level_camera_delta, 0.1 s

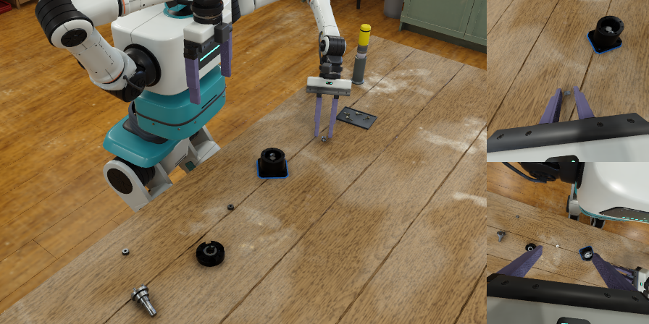R -80 655 1071, 0 100 0, 49 0 87, 128. L 240 954 1276, -9 87 -49, -98 0 18, 30. Base. Camera 982, 0 64 77, 100 0 0

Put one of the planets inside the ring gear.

R500500500500500500500 L501499499536499494500 B500500500
